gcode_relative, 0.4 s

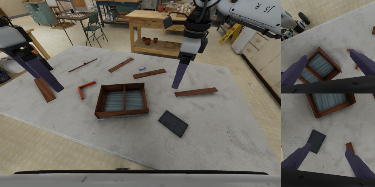R 469 -162 268, 0 -1 -100, 92 -40 0, 105. L 399 339 308, 0 0 -100, 50 87 0, 128. Base. Head 0 50. Camera 147 0 538, 64 0 -77, 0 -100 0

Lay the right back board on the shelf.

T1 G91 G1 X39.8 Y-58.4 Z-56.6 A-1.2 B0.0 C9.3 S90.4
